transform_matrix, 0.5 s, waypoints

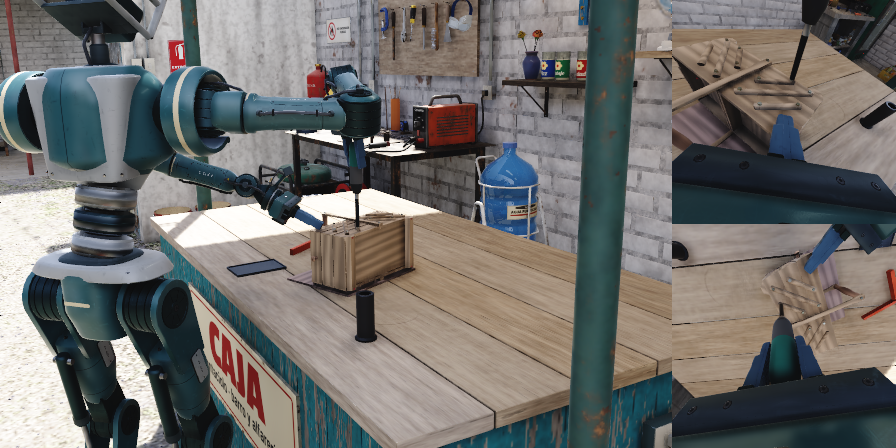R 433 -417 330, 13 -10 -99, 58 82 0, 32. L 421 -312 169, 12 -87 -47, -99 -13 -1, 0. Base. Camera -1197 -972 599, 91 34 -24, 35 -94 -3
right matrix: -0.804 0.579 0.132 0.433 0.571 0.815 -0.099 -0.417 -0.165 -0.004 -0.986 0.330; gripper: 0.032
left matrix: 0.057 -0.991 0.121 0.421 -0.466 -0.134 -0.875 -0.312 0.883 -0.006 -0.469 0.169; gripper: 0.000
base: 0.000 0.000 0.000

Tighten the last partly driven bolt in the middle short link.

right matrix: -0.805 0.579 0.130 0.434 0.571 0.815 -0.098 -0.418 -0.163 -0.005 -0.987 0.322; gripper: 0.000
left matrix: 0.058 -0.991 0.121 0.421 -0.468 -0.134 -0.874 -0.312 0.882 -0.006 -0.471 0.168
